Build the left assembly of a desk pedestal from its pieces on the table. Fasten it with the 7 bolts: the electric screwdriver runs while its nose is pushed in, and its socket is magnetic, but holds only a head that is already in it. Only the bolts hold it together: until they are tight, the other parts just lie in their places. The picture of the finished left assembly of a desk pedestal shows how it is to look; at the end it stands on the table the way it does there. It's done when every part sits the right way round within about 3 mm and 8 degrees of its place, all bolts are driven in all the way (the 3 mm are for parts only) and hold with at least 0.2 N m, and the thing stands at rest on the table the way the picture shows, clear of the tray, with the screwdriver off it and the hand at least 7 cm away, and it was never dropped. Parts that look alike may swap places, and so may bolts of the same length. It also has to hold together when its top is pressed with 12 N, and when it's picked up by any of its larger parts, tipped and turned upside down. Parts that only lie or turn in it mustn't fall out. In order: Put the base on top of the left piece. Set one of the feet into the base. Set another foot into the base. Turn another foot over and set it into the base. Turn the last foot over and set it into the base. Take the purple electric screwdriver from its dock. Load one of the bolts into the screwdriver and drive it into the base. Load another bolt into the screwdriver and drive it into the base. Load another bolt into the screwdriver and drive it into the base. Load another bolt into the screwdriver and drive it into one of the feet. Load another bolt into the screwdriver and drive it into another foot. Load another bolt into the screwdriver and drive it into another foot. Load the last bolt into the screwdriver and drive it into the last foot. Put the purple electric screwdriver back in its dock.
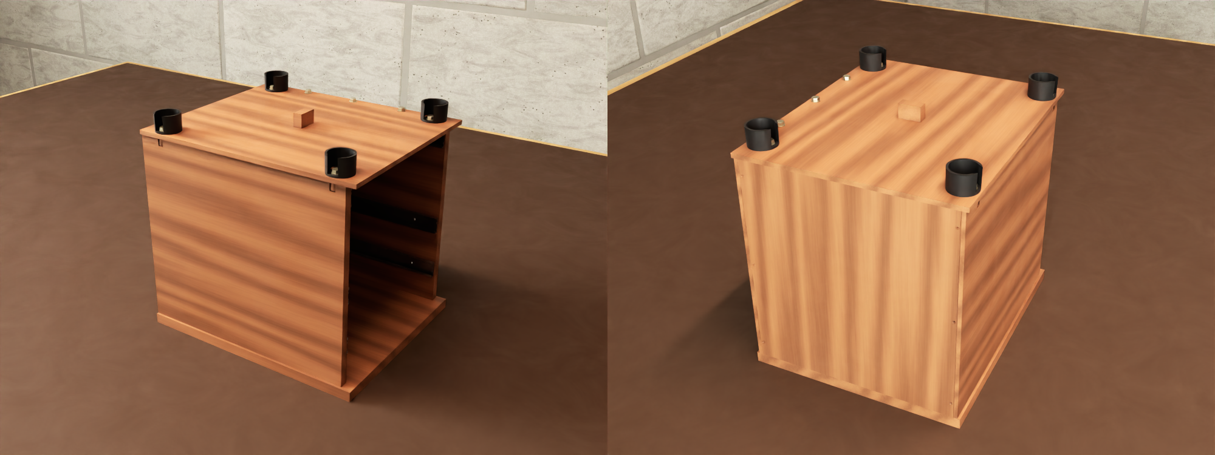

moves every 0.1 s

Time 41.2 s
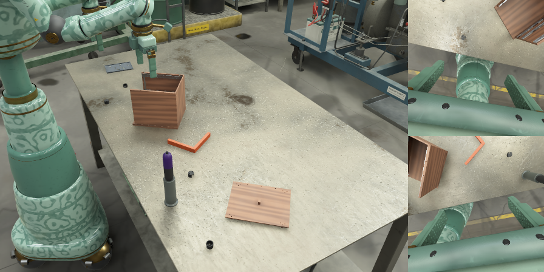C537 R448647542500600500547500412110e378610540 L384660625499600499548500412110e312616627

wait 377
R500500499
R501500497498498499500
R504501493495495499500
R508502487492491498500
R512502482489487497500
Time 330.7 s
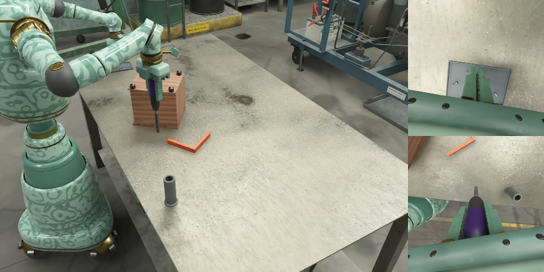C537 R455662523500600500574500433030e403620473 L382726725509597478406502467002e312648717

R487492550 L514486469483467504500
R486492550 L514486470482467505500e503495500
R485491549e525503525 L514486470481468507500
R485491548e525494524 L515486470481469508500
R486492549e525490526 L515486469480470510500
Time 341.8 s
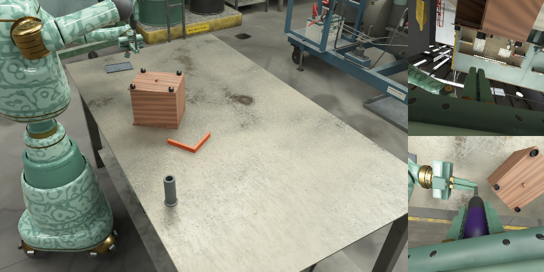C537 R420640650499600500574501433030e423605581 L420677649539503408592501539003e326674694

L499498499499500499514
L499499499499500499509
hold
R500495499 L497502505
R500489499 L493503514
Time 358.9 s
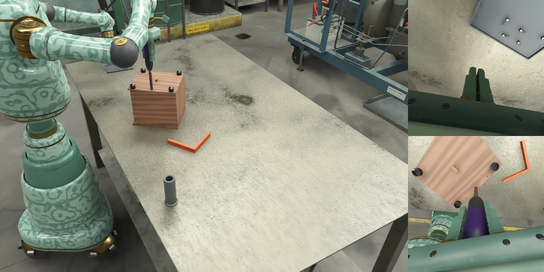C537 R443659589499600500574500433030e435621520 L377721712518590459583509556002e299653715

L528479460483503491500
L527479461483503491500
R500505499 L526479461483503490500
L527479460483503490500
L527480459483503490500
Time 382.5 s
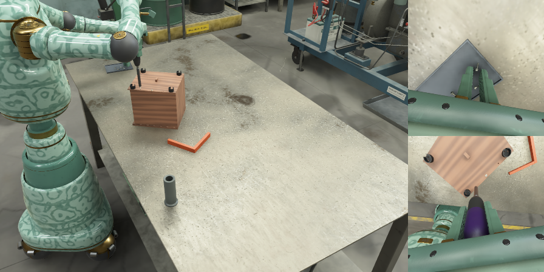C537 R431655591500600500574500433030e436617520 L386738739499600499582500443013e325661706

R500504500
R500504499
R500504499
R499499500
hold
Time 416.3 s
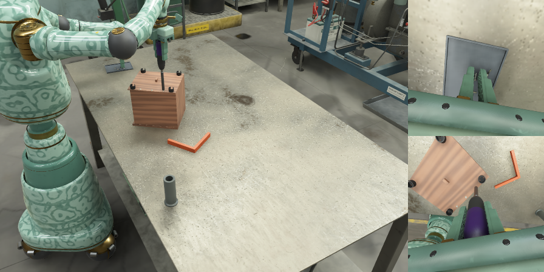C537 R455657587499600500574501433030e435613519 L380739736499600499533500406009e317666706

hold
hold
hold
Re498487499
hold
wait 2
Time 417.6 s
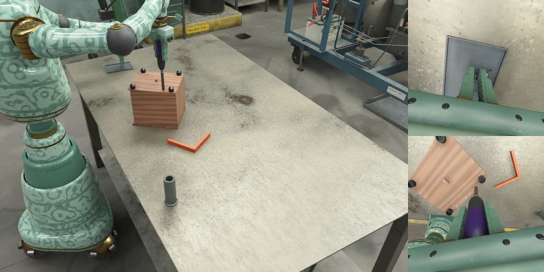C537 R455657587499600500574501433030e435610519 L380739736499600499533500406009e317665705

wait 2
R499501499 L500500499
R499502499 L500501499
R499503500
R500504500 L500500500500500500497
R500506500
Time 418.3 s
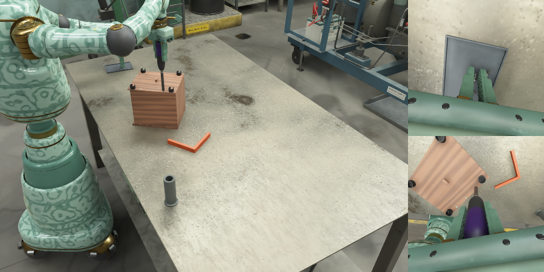C537 R455658587499600500574500433030e435611519 L380739736499600499533500406002e317665705

R500507500 L501500500500500500497
R500506499
hold
L500500500500500500509
R500505500
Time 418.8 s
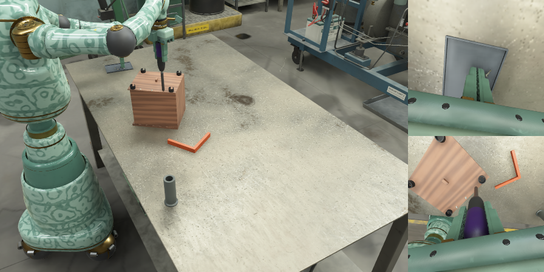C537 R455659587499600500574501433030e435611518 L380739736499600499533500406002e318665705

hold
L500498500
L500490500
L501482498498498499500
L504480492494493498500
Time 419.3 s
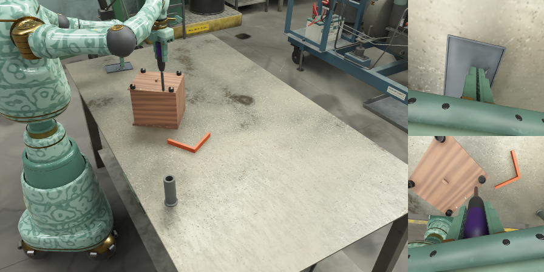C537 R455659587499600500574500433030e435611519 L381735736500600499534499406002e316664706

L507482485490489497500
L510485478488487497500
R500505499 L510487474487487497500
L511487472487487497500
L511486473487487498500
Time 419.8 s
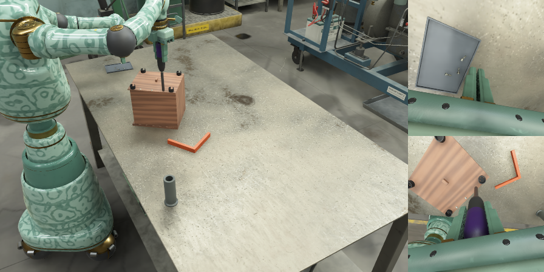C537 R455659587499600500574500433030e435611518 L385727725508598480553479418002e315664707

L511487473486486499500
L512488472485486499500
L512488472485487499500
L512486472486488500500
L512486472486488500500
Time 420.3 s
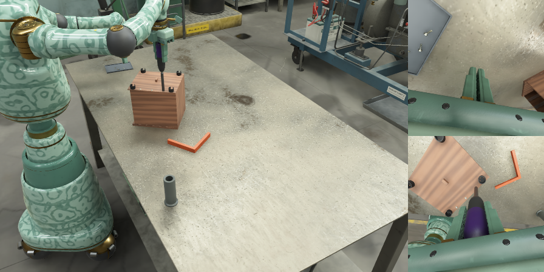C537 R455659587499600500574500433030e435612518 L391721710516590459570460440002e315664707

L513486472485488501500
L513486473484488502500
L512486473484489502500
L512486473485489502500
L512486473485489503500
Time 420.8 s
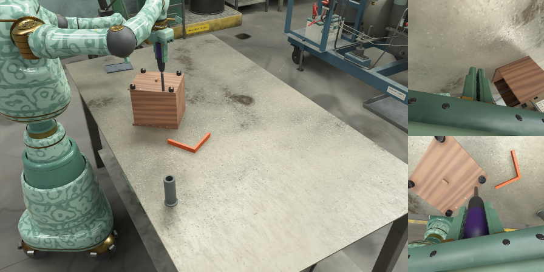C537 R455659587499600500574501433030e435612518 L398714696524577441581450469002e315666706

R500505500 L512486473484490504500
L511486473484491504500
L511485473484491504500
L511485473483491505500
L511485473483492505500
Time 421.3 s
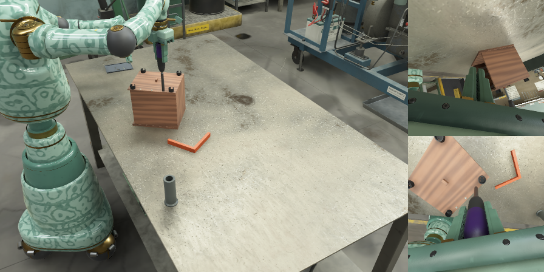C537 R455660587499600500574500433030e435612519 L404706682531560426588452498002e317668704

L512485473483492505500
L512485473483493506500
R500505499 L511486474483493506500e505510490
L511486475483494506500
L511486475483494506500
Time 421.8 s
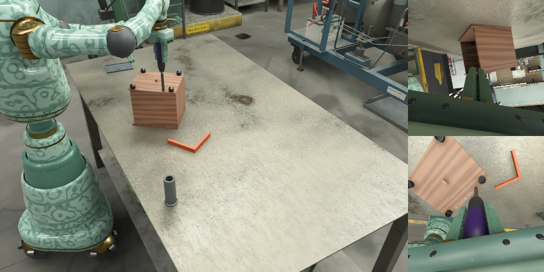C537 R455660587499600500574501433030e435612518 L410698669536539415591465522002e319672699

L511485475483495507500
L511485475483496507500
L511484474483497507500
L510484475483497507500
L510484476484497507500
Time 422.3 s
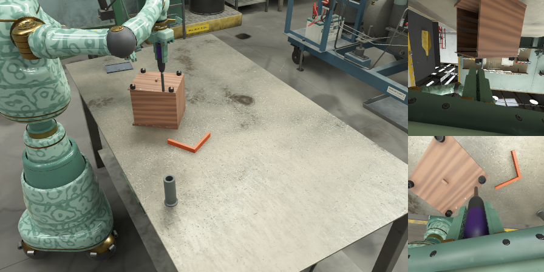C537 R455660587499600500574501433030e435612518 L415690656538517409592486536002e323675694

L509486479485498507500
L507489483488499505500
L505493489491499503500
L503496494496500502500
hold
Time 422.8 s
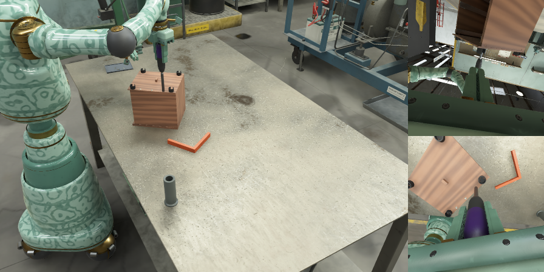C537 R455660587499600500574501433030e435612518 L418685648539502408592500539002e325678690

L500499500500500500500
hold
L500500500
R500502499
R500480499
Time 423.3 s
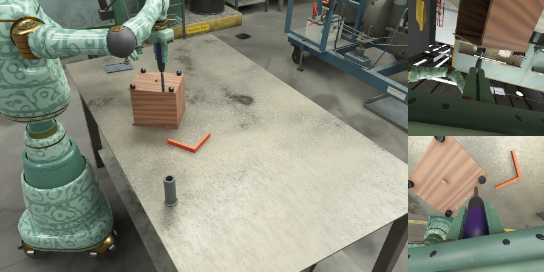C537 R455660587499600500574501433030e435612518 L418685648539502408592501539002e325678690

R500453499
R500453499
R498475500
R499495500
hold
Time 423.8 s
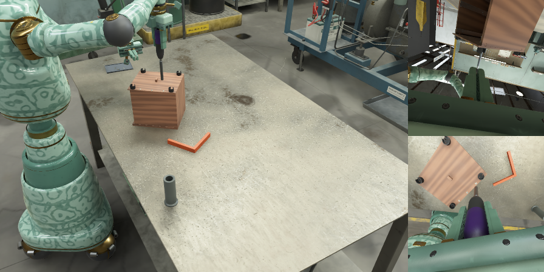C537 R455646587499600500574501433030e434603519 L419685648539502408592500539002e325678690

hold
hold
hold
hold
hold
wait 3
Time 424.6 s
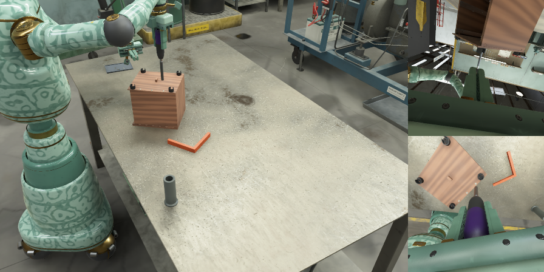C537 R455646587499600500574501433030e434603519 L419685648539503408592501539002e325678690

R496498507500499500500
R491498516500498500500
R484497529500496500500
R478496539500495500500
R475494544500494500500
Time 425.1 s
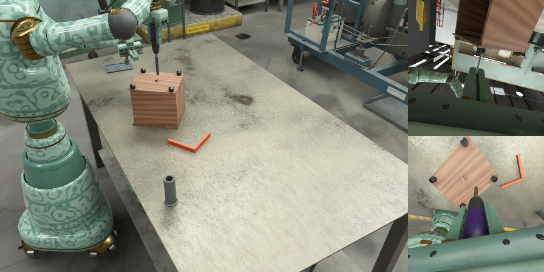C537 R448645600499600499578500437030e435601528 L419685648539503408592501539002e325678690

R474494545500494500500
R474494546501494500500
R474494546501494500500e497497543
R474495546501494499500
R473496545500494500500
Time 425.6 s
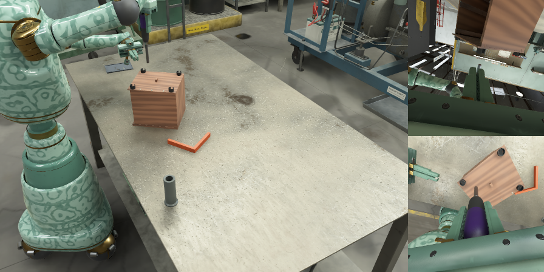C537 R435643624499600499584500446030e434598550 L419685648539503408592501539002e325679691

R473495545500494500500
R472496544501494500500
R473497543501494499500
R476497541501494499500
R481496534501495500500
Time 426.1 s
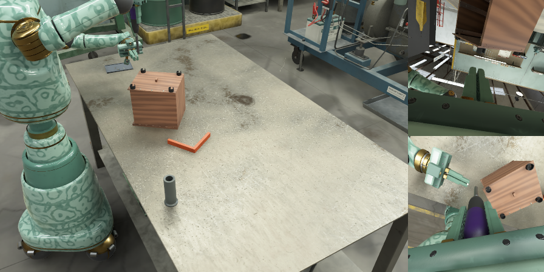C537 R422641646499600499590500456030e426596573 L419685648539502408592501539002e325678691

R487496524501497500500
R494497512
hold
hold
hold
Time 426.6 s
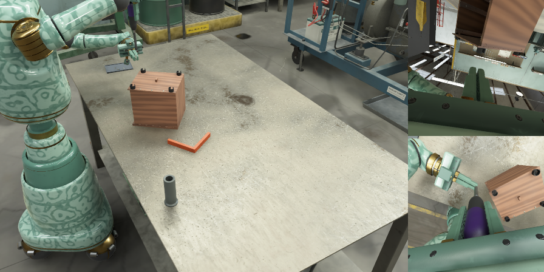C537 R420641651499600500590500457030e422596579 L419685648539502408592501539002e325678691

hold
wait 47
L500497500
L501495500
L502494501
L502495501
